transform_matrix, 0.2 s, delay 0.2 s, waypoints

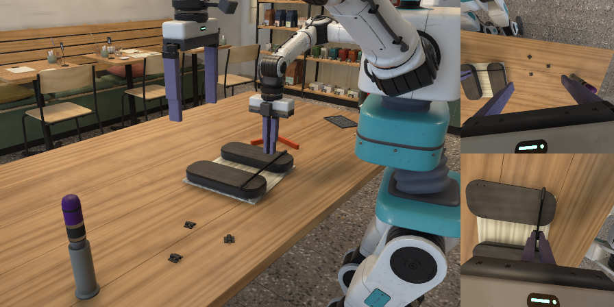R 400 -38 98, -1 0 -100, -99 11 1, 10. L 424 359 342, 0 0 -100, 0 100 0, 128. Base. Camera 25 1003 565, 41 -82 -40, -90 -44 0
right matrix: -0.106 -0.994 -0.008 0.400 -0.994 0.106 -0.002 -0.038 0.003 0.008 -1.000 0.098; gripper: 0.010
left matrix: -1.000 0.001 -0.001 0.424 0.001 1.000 0.001 0.359 0.001 0.001 -1.000 0.342; gripper: 0.128
base: 0.000 0.000 0.000

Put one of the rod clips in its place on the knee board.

right matrix: -0.106 -0.994 -0.005 0.400 -0.994 0.106 0.002 -0.038 -0.002 0.005 -1.000 0.084; gripper: 0.000
left matrix: -1.000 0.010 0.003 0.423 0.010 1.000 0.000 0.359 -0.003 0.000 -1.000 0.341
